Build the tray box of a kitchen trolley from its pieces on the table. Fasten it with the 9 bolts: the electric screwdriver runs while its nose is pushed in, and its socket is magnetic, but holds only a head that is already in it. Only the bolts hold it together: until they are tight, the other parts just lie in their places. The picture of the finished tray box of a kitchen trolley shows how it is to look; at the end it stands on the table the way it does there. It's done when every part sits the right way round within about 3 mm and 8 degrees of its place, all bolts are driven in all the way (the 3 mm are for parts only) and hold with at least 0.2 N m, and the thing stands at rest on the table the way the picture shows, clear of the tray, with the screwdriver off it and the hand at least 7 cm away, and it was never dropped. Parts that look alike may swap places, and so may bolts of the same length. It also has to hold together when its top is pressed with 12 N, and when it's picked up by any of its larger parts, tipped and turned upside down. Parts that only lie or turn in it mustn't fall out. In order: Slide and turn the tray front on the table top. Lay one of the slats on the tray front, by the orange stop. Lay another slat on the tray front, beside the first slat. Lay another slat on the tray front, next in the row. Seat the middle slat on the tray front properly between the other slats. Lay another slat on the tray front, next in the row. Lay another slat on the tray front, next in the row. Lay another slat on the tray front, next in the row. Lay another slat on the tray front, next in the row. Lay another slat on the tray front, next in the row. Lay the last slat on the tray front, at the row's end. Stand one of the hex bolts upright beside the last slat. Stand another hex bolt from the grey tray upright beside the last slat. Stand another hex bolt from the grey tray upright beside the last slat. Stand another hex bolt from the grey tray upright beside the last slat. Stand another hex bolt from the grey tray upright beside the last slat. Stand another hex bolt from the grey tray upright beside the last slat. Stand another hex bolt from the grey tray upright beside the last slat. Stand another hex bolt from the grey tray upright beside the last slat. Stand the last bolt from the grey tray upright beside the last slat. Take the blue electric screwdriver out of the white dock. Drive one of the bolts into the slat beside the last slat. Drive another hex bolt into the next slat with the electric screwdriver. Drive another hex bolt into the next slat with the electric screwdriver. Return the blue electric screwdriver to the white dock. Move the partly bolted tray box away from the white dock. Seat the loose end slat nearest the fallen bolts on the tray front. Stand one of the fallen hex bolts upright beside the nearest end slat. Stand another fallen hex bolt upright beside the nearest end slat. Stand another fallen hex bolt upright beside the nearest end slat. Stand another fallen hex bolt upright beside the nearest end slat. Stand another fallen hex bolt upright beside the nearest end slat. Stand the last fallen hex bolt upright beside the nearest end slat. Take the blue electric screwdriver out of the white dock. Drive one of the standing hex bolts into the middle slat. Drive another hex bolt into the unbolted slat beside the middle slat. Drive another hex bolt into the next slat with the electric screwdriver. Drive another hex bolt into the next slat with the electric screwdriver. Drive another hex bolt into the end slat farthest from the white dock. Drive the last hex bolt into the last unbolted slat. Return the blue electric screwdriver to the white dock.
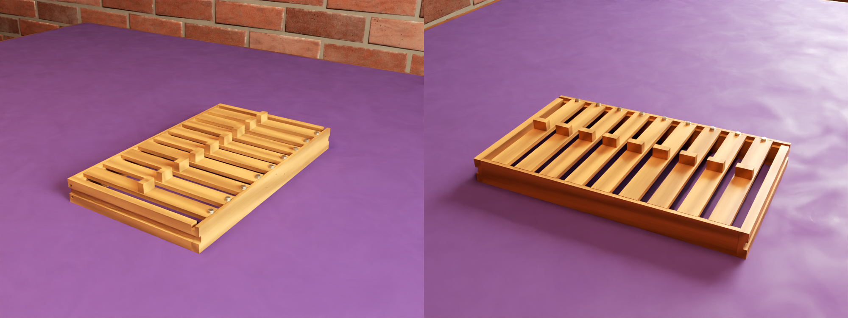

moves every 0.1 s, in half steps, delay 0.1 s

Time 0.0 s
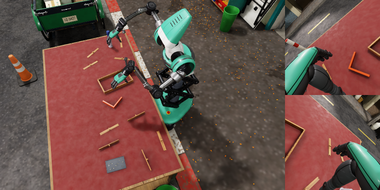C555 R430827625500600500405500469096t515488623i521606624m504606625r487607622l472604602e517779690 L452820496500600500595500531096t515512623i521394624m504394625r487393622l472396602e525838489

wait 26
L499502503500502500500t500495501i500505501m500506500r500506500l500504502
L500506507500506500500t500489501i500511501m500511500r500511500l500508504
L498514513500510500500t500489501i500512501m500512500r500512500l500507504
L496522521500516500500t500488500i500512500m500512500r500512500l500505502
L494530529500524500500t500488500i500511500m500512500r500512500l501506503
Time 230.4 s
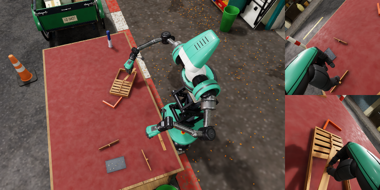C555 R465870567496600495438493422000t515537624i516555626m507544565r490542557l478541552e553819631 L512830392500600501600500505014t515474624i515433626m506457575r490460566l479461559e608827391

R485500497502536499500t501508498
R486500496500536500500
R485500495500534500500
R484500496500534500500
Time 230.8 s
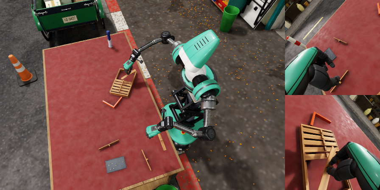C555 R462870566495600496419494442000t515537625i516555626m507544565r490542557l478541552e553818631 L512830392500600501600500505014t515474624i515433626m506457575r490460566l479461559e608827391

R485500495500536500500
R486500496500536500500
R485500495501536502500
R485500495500534500500
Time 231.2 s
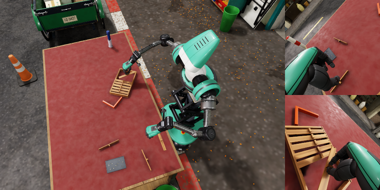C555 R458870565494600498407494465000t515537625i516555626m507544565r490542557l478541552e551824629 L512830392500600501600500505014t515474624i515433626m506457575r490460566l479461559e608827391

R485500495500534500500
R486500496500536500500
R485500495500536500500
R484500496503534501500
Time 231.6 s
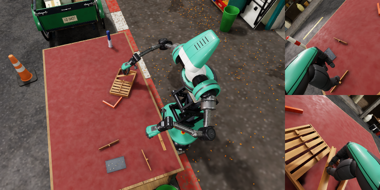C555 R455870564494600499401494491000t515537625i516555626m507544565r490542557l478541552e547832624 L512830392500600501600500505014t515474624i515433626m506457575r490460566l479461559e608827391

R485500495503534501500
R488504495500534500500
R489508497500534500500
R489516497500524500500
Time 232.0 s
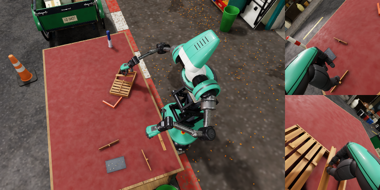C555 R452871564494600500402494516000t515537625i516555626m507544565r490542557l478541552e543839617 L512830392500600501600500505014t515474624i515433626m506457575r490460566l479461559e608827391

R493526500
R497530499
R500530500
R500524500e503502501
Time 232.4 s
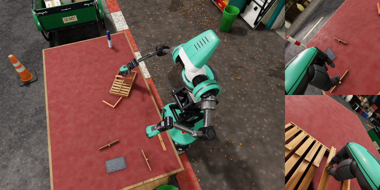C555 R451876563494600501403494524000t515537625i516555626m507544565r490542557l478541552e541842613 L512830392500600501600500505014t515474624i515433626m506457575r490460566l479461559e608827391

R502516499501502502500
R502508499
hold
hold
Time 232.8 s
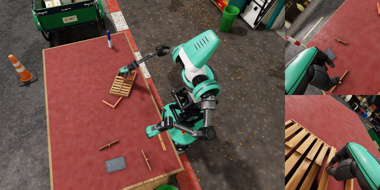C555 R451880563493600501403493524000t515537625i516555626m507544565r490542557l478541552e542843613 L512830392500600501600500505014t515474624i515433626m506457575r490460566l479461559e608827391

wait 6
Ri502491497
hold
hold
Ri501492497
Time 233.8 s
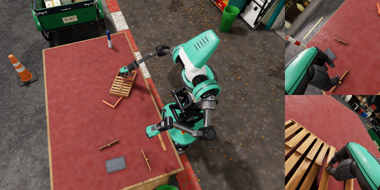C555 R451880563493600501403493524000t515537625i517555626m507544565r490542557l478541552e542843613 L512830392500600501600500505014t515474624i515433626m506457575r490460566l479461559e608827391

hold
hold
hold
hold
R500504500501504502500
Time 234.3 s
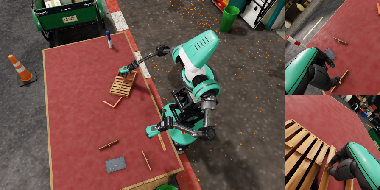C555 R451880563493600501403493524000t515537625i517555626m507544565r490542557l478541552e542843613 L512830392500600501600500505014t515474624i515433626m506457575r490460566l479461559e608827391

R500508500501510506500
R500510500501510506500
R500508500500504504500
R500508500
